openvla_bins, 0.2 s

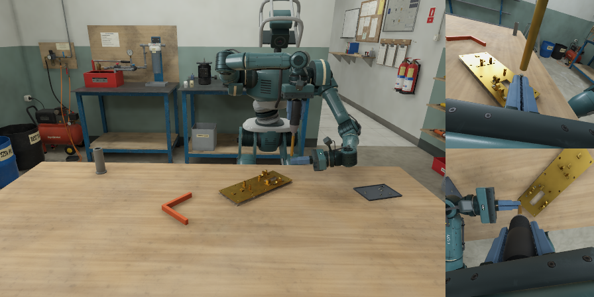R 278 -123 1131, 0 93 36, -100 2 -5, 37. L 288 51 1198, -97 8 24, 19 -35 91, 2. Base. Camera 1347, 0 -93 -37

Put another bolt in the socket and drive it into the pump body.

128 128 128 128 128 128 63 127 125 127 128 130 129 6 128 128 128
